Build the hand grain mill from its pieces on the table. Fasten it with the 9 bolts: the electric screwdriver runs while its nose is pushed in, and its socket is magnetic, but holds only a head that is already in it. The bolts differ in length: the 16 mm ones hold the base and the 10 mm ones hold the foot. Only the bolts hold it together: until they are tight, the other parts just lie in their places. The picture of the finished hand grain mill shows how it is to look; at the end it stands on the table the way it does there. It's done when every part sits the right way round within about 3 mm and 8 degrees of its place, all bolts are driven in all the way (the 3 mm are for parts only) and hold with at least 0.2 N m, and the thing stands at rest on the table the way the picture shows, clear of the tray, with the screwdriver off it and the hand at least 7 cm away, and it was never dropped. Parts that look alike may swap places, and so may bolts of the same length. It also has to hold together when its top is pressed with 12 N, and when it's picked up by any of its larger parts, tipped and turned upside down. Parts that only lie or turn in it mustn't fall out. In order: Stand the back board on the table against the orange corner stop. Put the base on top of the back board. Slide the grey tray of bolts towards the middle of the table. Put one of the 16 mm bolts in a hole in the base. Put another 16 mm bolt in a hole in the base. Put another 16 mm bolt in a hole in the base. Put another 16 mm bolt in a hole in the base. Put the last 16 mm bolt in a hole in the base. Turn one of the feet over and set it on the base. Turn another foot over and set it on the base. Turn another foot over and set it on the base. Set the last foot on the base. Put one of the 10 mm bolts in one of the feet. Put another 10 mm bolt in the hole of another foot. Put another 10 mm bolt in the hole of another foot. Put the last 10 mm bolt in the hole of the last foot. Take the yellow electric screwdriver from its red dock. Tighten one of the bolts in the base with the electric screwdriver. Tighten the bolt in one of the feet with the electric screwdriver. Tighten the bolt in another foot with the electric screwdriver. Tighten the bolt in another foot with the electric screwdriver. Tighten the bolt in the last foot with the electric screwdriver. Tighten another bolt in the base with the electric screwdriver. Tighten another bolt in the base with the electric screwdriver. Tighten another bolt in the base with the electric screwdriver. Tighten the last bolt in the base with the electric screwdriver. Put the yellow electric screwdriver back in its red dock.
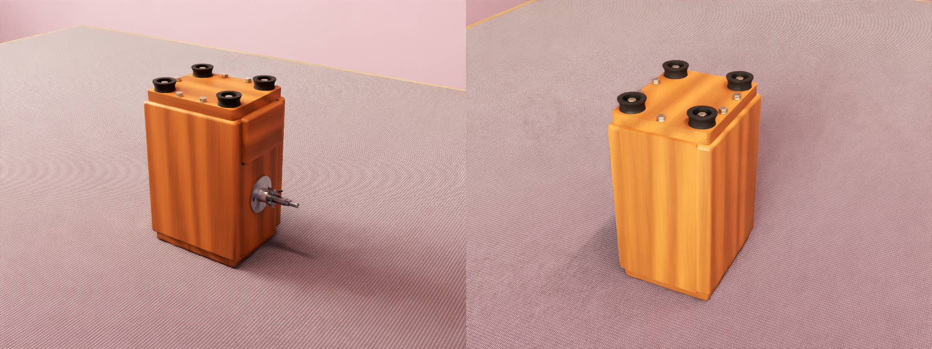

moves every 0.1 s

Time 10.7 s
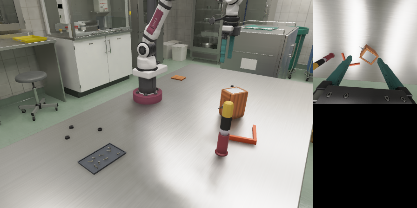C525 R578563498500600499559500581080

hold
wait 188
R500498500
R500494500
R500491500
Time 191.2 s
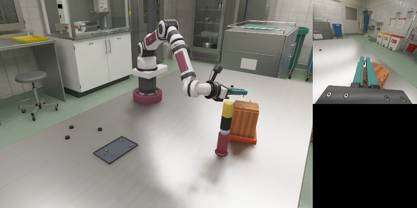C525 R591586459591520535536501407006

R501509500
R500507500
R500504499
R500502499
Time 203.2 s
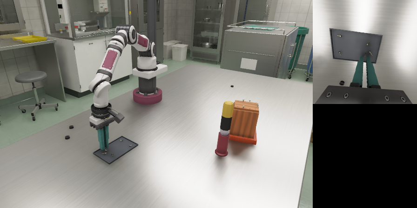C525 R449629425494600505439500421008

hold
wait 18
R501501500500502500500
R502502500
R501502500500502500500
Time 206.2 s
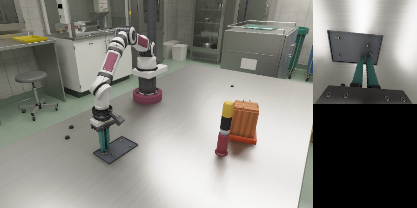C525 R450631425495600505436500423002

hold
hold
hold
R500500501
R500500503
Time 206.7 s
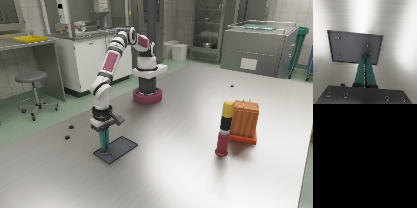C525 R450631425495600505436500423001

R501500504
R501500504
R501500503
R500500502
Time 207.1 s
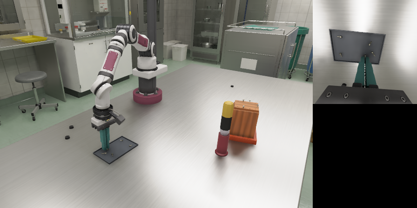C525 R450631427495600505436500423001

hold
R500500500500500500514
R500500500500500500511
hold
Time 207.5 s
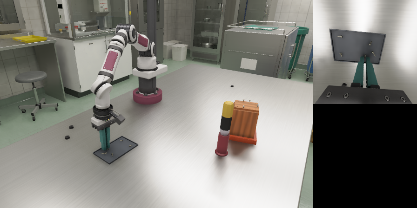C525 R450632427495600505436500423013

hold
hold
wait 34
R500499500
R500496500
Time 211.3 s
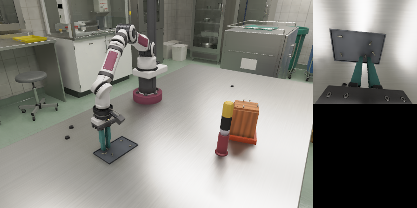C525 R450631427495600505436500423012

R500493500
R500490499
R500489498500498500500
R501492497500493500500
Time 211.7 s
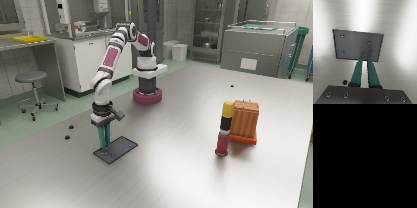C525 R450627427495600505437500423012

R502495495500487500500
R502496493500480500500
R503497491500475500500
R503497490500472500500
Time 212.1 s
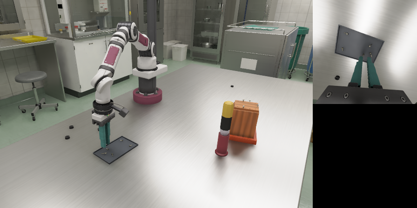C525 R451626424493600503461500408012

R503497489500472500500
R503499490500475500500
R503501492500481500500
R502504495500488500500
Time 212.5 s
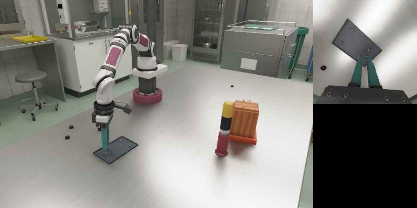C525 R453625420493600501496500400012

R501507498500494500500
R500509500
R499508500
R499506499499500500500
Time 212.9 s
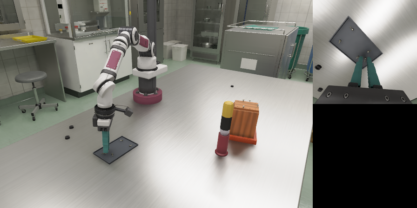C525 R453628419493600501502501400012

R500504499
R500502500500500500500
hold
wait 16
R501501500
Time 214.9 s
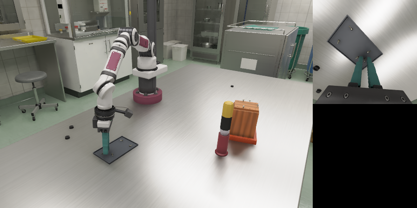C525 R453629419493600500502500400012

R501503500
R501504500
R500503500
R500503500
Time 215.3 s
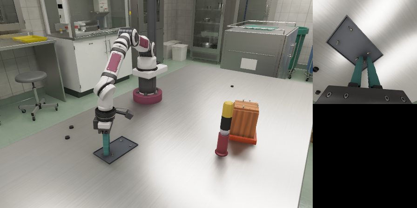C525 R453631419493600500502500400012

R500503500
hold
hold
R500500500500500500487
hold
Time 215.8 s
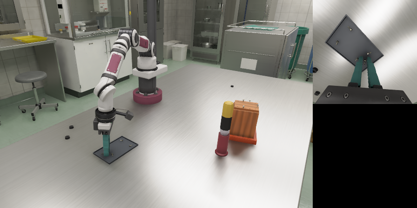C525 R453632419493600500502500400012

hold
hold
hold
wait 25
R500498500
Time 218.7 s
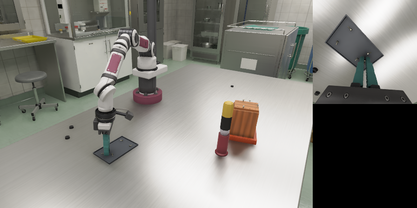C525 R453632419493600500502500400006

R500494500
R500492501500499500500
R501491502500498499500
R506491503501494498500
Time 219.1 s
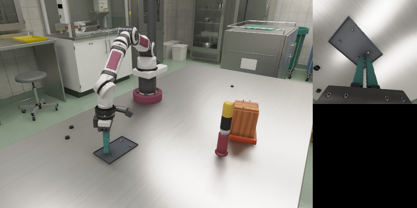C525 R453628419493600500503500400006

R511491505501489496500
R517490509501482494500
R522486512502476492500
R526484515504472491500
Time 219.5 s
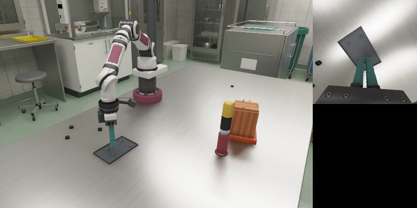C525 R461624423501600500529500404006

R527483516505469490500
R528482517506468490500
R528482518508467491500
R527483517509467492500
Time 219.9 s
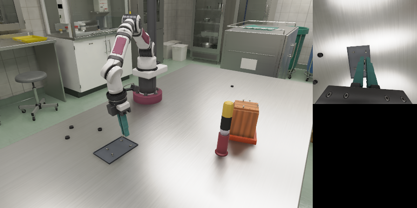C525 R473616430511599511569500428006

R526483516509468493500
R528483516510468494500
R529483516511467495500
R529483516511467497500
